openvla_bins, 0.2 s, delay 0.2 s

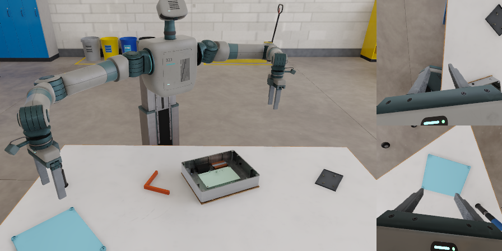R -452 207 943, 0 89 46, -77 -30 57, 102. L 485 -118 1614, 0 89 46, 17 45 -88, 60. Base. Camera 896, -1 -89 -46

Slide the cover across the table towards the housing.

110 157 130 114 125 143 211 128 128 128 128 128 128 120 128 128 128
